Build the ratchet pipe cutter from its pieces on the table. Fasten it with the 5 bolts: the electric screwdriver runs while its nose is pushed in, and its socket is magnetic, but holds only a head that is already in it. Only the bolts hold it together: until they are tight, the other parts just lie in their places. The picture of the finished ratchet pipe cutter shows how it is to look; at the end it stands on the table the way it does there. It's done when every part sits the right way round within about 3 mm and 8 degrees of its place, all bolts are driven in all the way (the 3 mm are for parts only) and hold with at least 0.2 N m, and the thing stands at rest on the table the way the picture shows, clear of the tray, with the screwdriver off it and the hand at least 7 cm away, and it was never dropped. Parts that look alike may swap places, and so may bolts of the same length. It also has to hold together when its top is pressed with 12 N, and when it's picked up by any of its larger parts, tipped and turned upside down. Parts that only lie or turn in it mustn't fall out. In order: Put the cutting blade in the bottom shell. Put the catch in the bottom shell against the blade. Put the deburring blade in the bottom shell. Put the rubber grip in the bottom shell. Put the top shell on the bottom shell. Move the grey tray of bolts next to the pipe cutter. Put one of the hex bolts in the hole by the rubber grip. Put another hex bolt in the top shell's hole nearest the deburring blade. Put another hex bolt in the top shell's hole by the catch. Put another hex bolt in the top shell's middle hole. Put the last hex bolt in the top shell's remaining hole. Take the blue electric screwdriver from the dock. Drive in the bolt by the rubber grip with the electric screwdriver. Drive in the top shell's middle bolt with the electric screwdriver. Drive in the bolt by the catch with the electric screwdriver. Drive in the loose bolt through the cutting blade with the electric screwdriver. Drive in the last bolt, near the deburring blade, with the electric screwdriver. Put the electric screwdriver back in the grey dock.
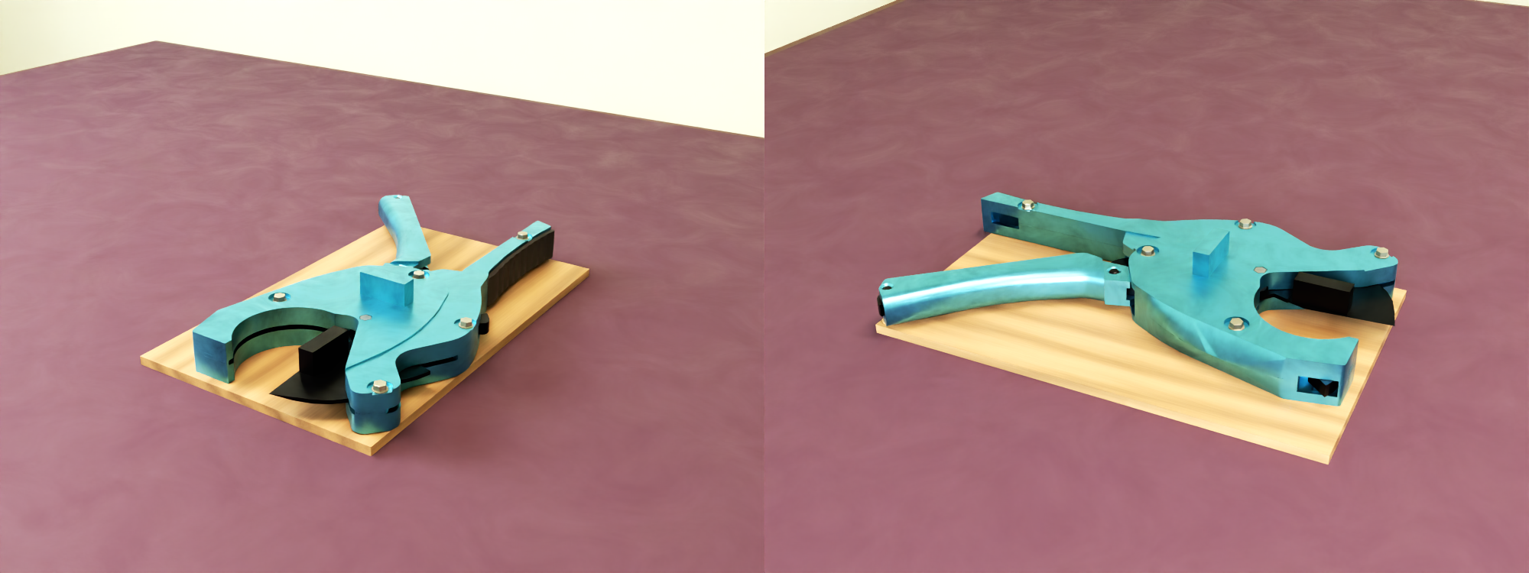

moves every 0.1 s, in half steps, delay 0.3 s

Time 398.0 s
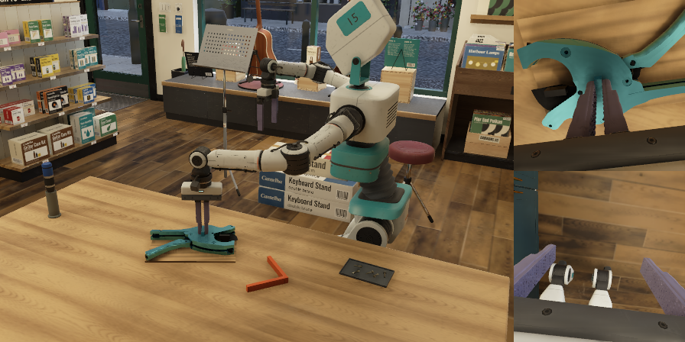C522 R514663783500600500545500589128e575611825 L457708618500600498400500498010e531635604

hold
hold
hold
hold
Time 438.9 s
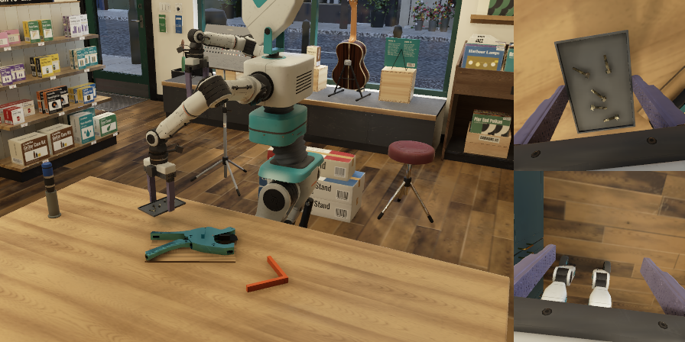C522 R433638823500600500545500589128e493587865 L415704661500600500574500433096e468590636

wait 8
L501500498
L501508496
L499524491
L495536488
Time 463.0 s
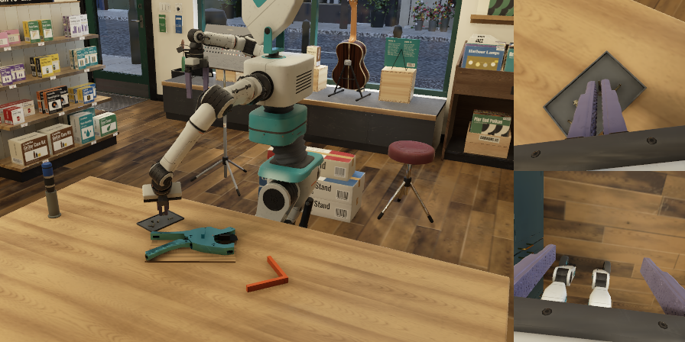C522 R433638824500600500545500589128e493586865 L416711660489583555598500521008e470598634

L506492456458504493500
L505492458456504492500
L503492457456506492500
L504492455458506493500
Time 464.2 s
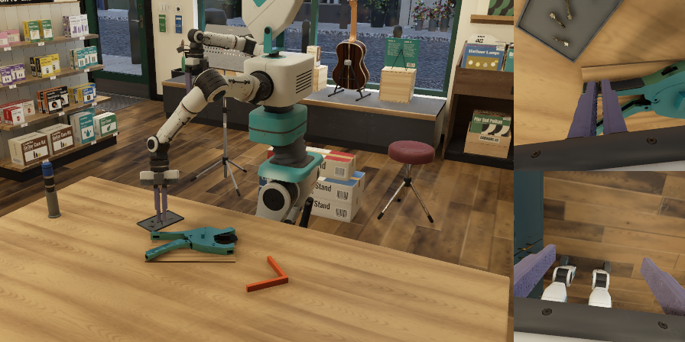C522 R433638824500600500545500589128e493586865 L420705632504593464600499509008e465586638

L501506484484502499500
L501508492492502499500
L499506497
L500504500
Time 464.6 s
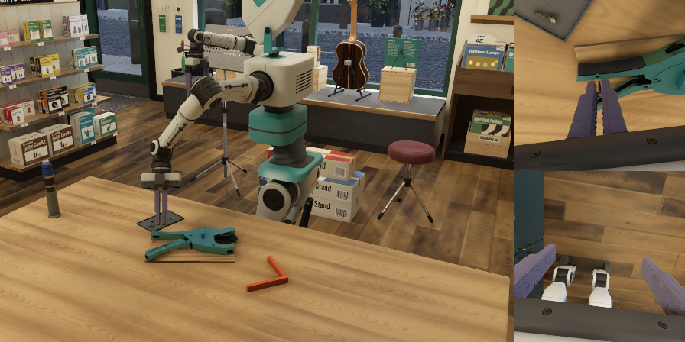C522 R433638824500600500545500589128e493586865 L421705625504583445600499507008e462592638

hold
hold
hold
hold
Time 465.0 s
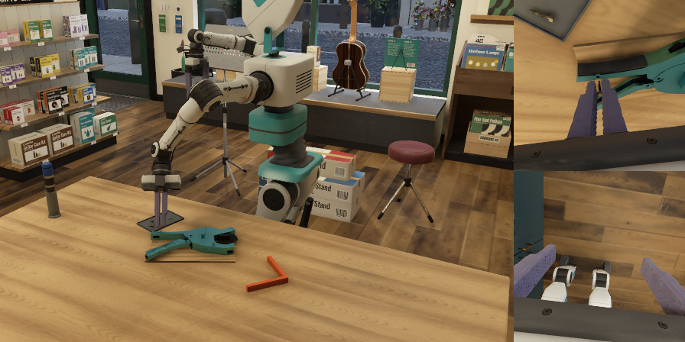C522 R433638824500600500545500589128e493586865 L421706624504582443600499506008e461594638

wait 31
L499500502499500502500
L499500504
L500500506
L498500506501500503500
hold
hold
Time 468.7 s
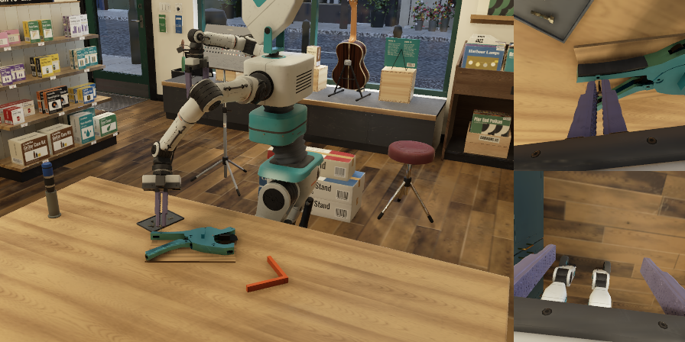C522 R433638824500600500545500589128e493586865 L421706625503582443600500506008e461594638

hold
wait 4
R500504500 L500504500
R500510500e500514500 L500510500
R500516500 L500516500
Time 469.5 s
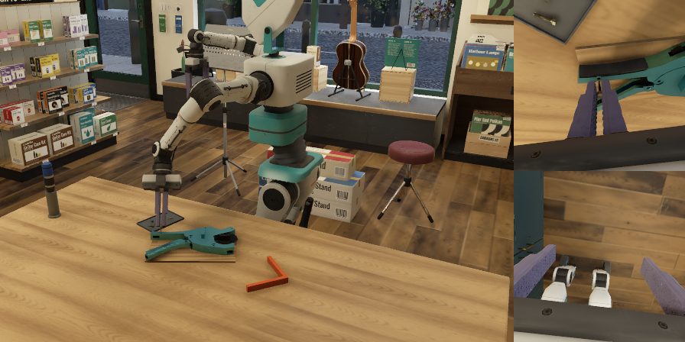C522 R433638824500600500545500589128e493586865 L421706625503582443600501506008e462594638

R500512500 L500512500
hold
hold
hold
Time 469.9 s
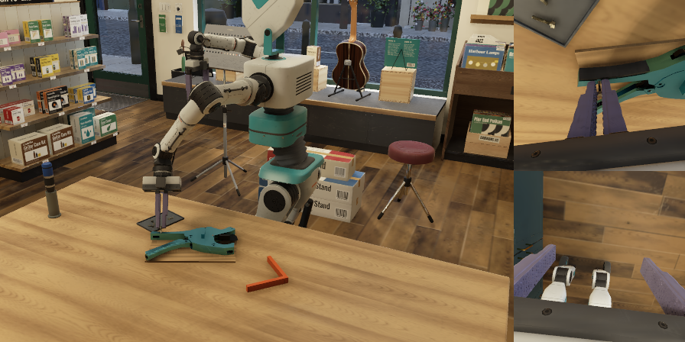C522 R433640824500600500545500589128e493589865 L421707625503582442600501506008e462596638

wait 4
R498494499 L500502500
R498486499 L500494500
R501484498e500482500 L500488500
R500490500 L499490502
hold
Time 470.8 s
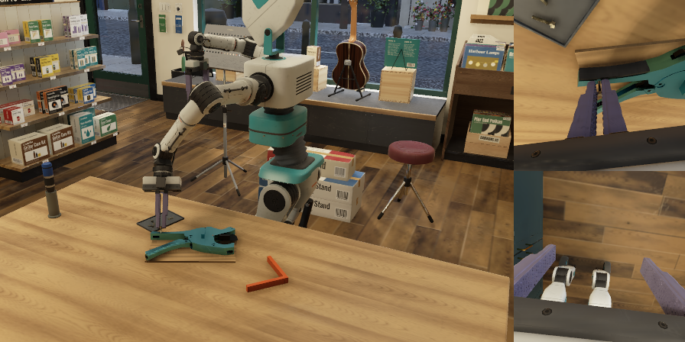C522 R433640824500600500545500589128e493589865 L421707625503582443600501506008e461596638

L500502500
hold
hold
hold
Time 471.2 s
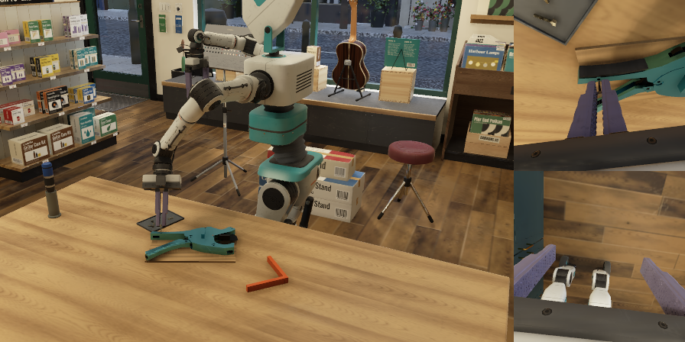C522 R433638824500600500545500589128e493586865 L421706625503582443600501506008e461594638

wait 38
L501500498
hold
L499500497
hold
hold
hold
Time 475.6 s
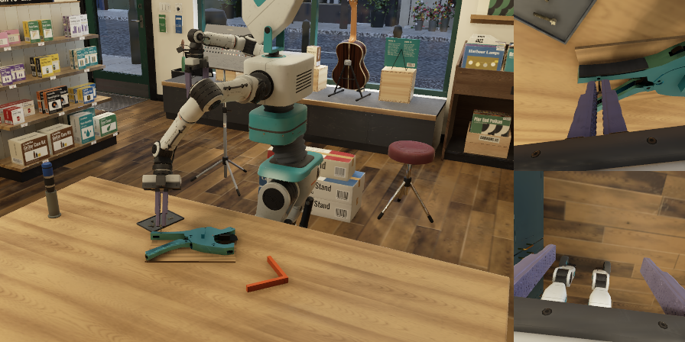C522 R433638824500600500545500589128e493586865 L421706625503582443600501506008e461594638

hold
hold
hold
hold
L502498501
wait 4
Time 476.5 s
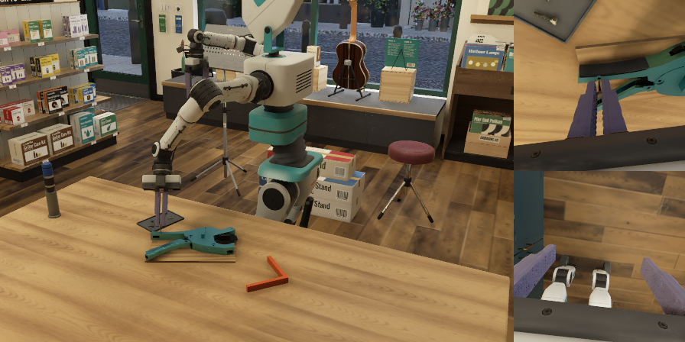C522 R433638824500600500545500589128e493586865 L421706625503582443600501506008e461594638

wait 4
R500508500 L500508500
R500516500 L500516500
R500518500e500518500 L500518500
hold
hold
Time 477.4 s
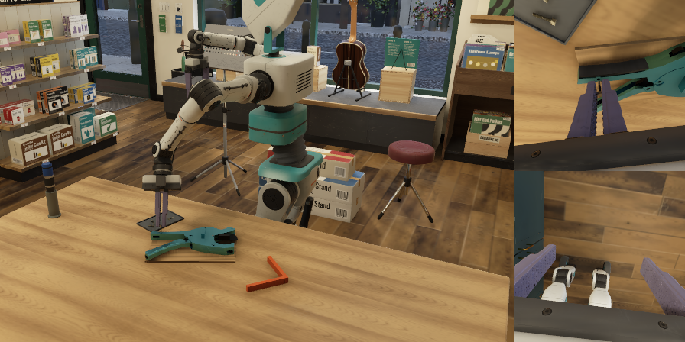C522 R433639824500600500545500589128e493587865 L421707625503582443600501506008e461594638

hold
hold
hold
hold
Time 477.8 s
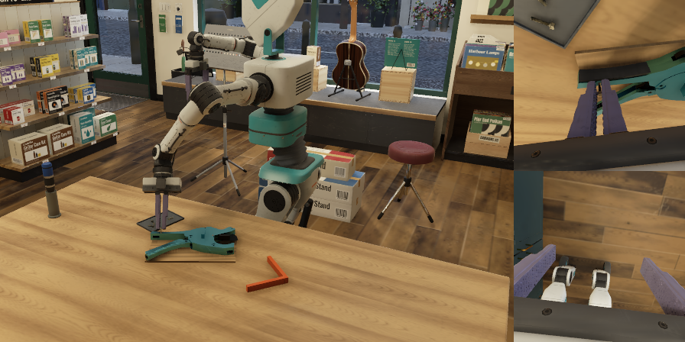C522 R433641824500600500545500589128e493589865 L421708625502582443600501506008e461596638

hold
L500500500500500500514
L500500500500500500508
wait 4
L500498500
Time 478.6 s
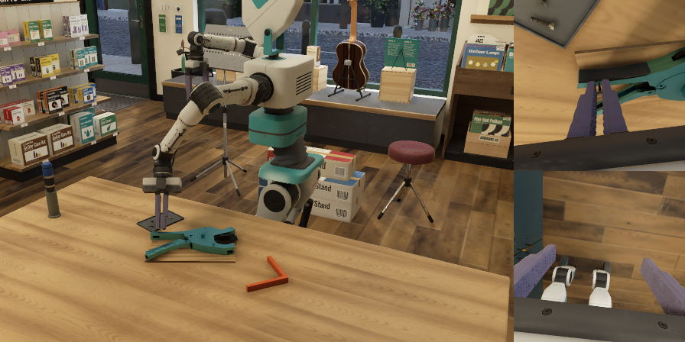C522 R433641824500600500545500589128e493589865 L421708625502582443600501506016e461597638

L500492500
L500486500
L500478500
L500476500
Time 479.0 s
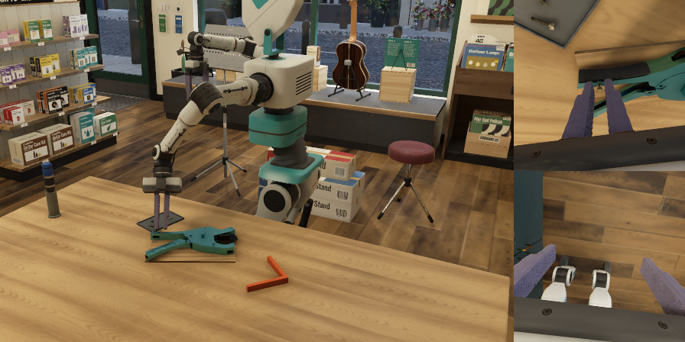C522 R433641824500600500545500589128e493589865 L421708625502582443600501506016e461596638

L500482500
L500490500
hold
L500498500
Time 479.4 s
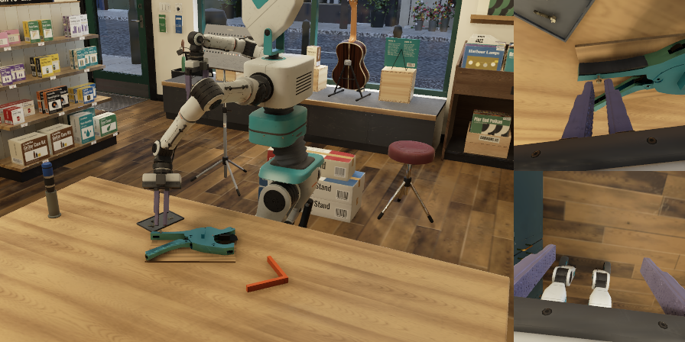C522 R433641824500600500545500589128e493589865 L421704625502582443600501506016e462593638

hold
hold
hold
hold
hold
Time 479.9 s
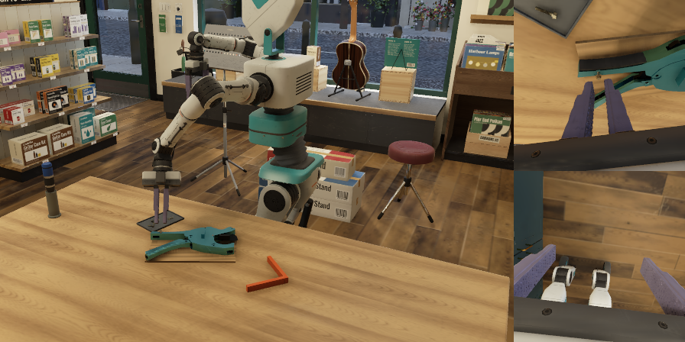C522 R433641824500600500545500589128e493589865 L421703625502582443600501506016e463592638

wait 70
L499502502503500499500
L500502506506502500500
L501504511513506500500
L502508520523512501500
L502510528532516500500
L502508534539518498500
L501508536541520496500
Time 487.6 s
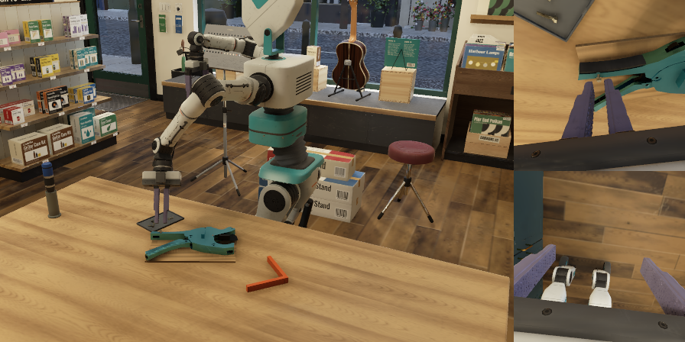C522 R433641824500600500545500589128e493589865 L421703626502585447600501504016e463590638

L501508536542520494500
L501508538542520494503
L501508538542520492500
L502510540541520490500
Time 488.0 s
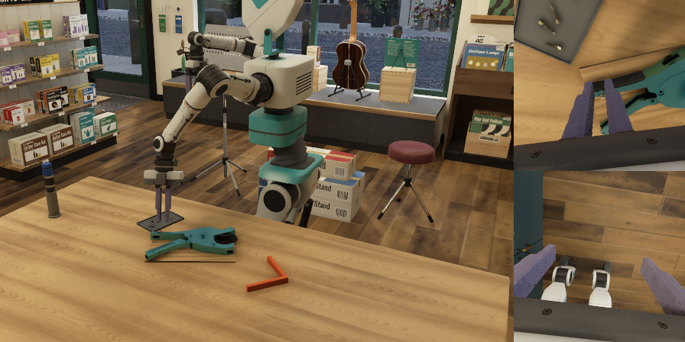C522 R433641824500600500545500589128e493589865 L421705633497596471600500490016e468582639

L501512542542522488496
L501512542542522488500
L502512540540522486500
L502512539539522483500
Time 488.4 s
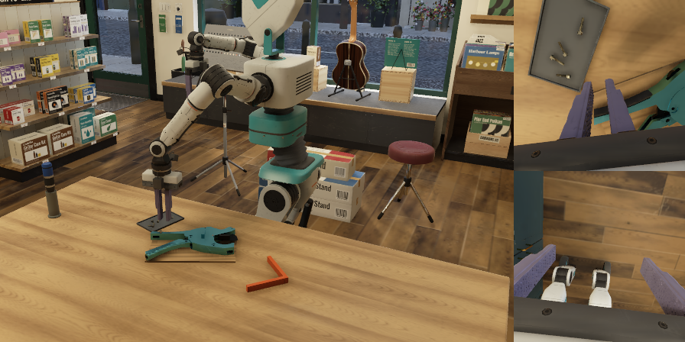C522 R433641824500600500545500589128e493589865 L421707641501600502597500476019e471584637

L505512537539520483500
L506510535537520482500
L505510537536520480500
L501508536534520479500
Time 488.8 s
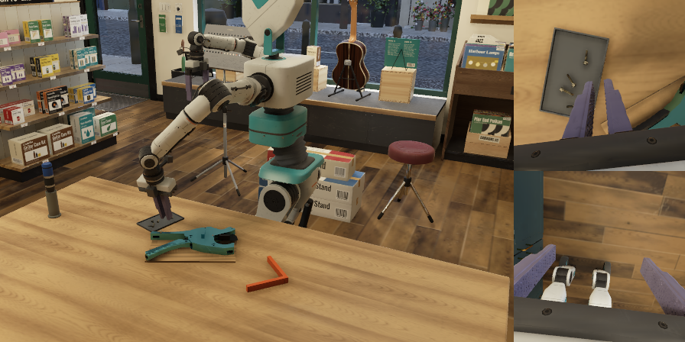C522 R433641824500600500545500589128e493589865 L422710650514594531592499461015e467595636

L502508532531518481500
L502506526524514484500
L501504517514510490500
L499502508508506494500
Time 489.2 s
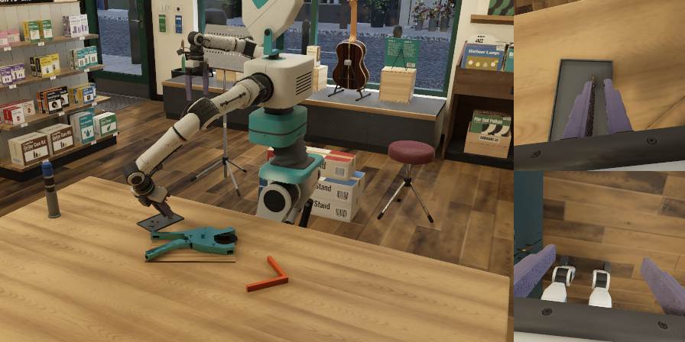C522 R433641824500600500545500589128e493589865 L422711658532579552585500447015e457612640

L499502504503502497500
hold
L501500498
hold
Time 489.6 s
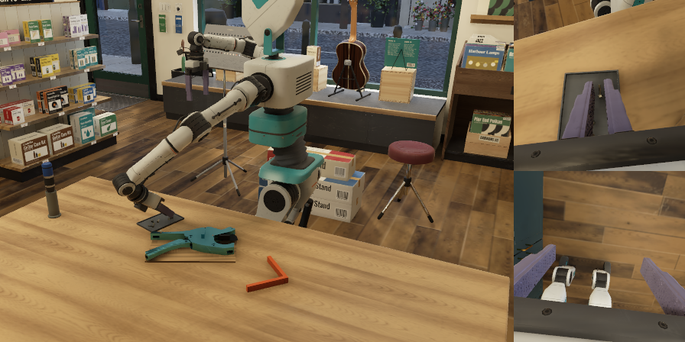C522 R433641824500600500545500589128e493589865 L422712662543568559580500440015e450624646

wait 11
L500500500500500500503
L500504500
L502508501
L502514501
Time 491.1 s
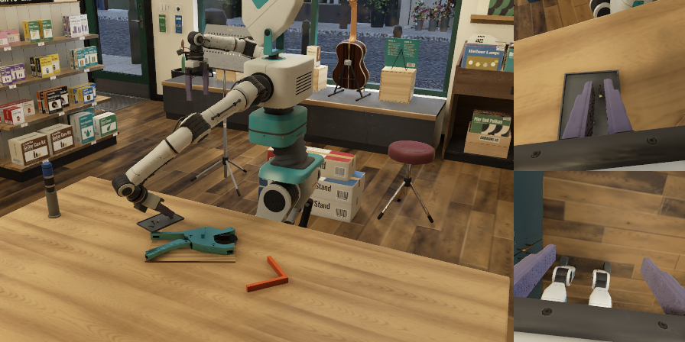C522 R433641824500600500545500589128e493589865 L422712662544568559580500440015e450624647

L500518500500498500495
L500514500
L500508500
L502504501500500500505
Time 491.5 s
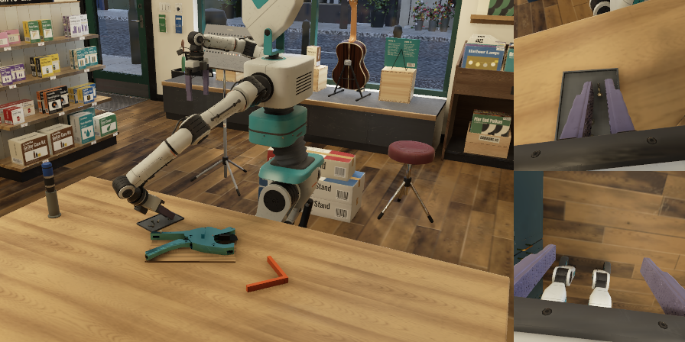C522 R433641824500600500545500589128e493589865 L422715662543568559580500441018e450626648

hold
hold
L500502500
hold
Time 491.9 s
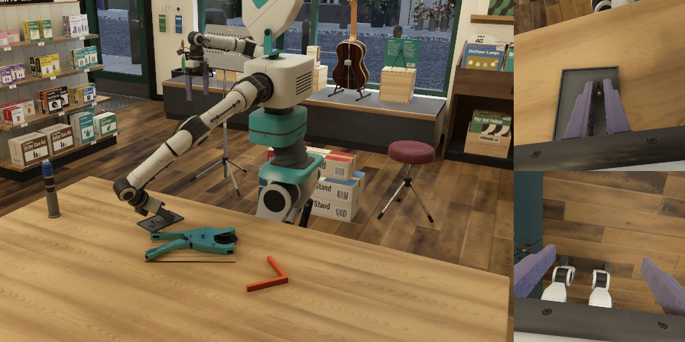C522 R433641824500600500545500589128e493589865 L423716662543568559581500441013e449627648

hold
hold
hold
hold
hold
hold
L500502500500500500487
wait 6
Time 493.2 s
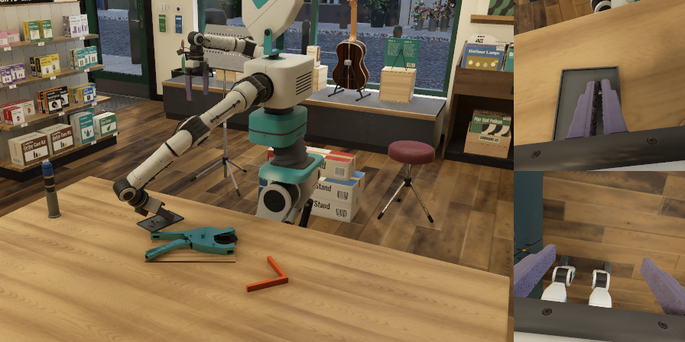C522 R433641824500600500545500589128e493589865 L423716662543568559581500441008e449628649

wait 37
L500500500
L500496500
L500490500
L500484500
L507482498495504503500
L520482498491508508500
L535482496485512514500
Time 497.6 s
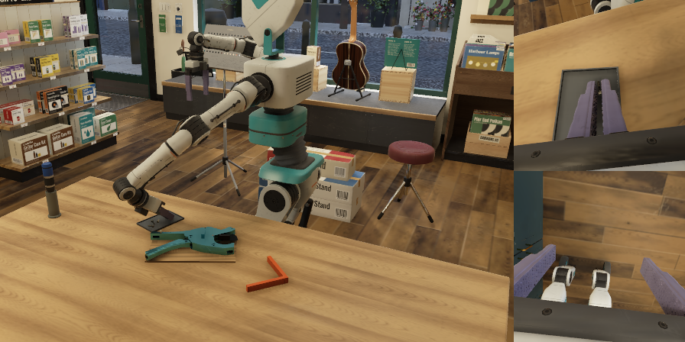C522 R433641824500600500545500589128e493589865 L423715662543568559581500441008e450626648

L548486494479516519500
L557488493476520522500
L562488490473524525500e563406472
L562486482474524529500
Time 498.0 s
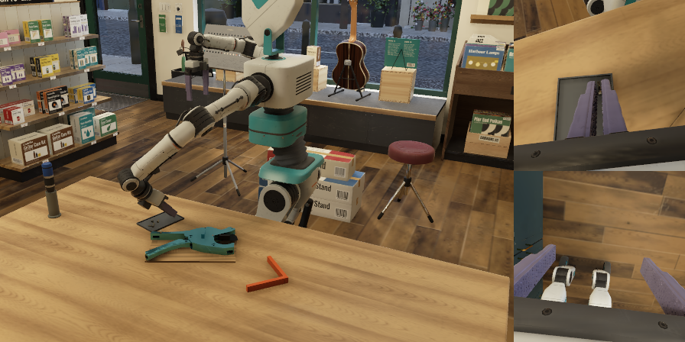C522 R432641824500600500545500589128e493589865 L427711662542575552577500437008e456615641

L563488474476524530500
L560490464476524530500
R500500500 L551488459477526533500
L544488453479526533500
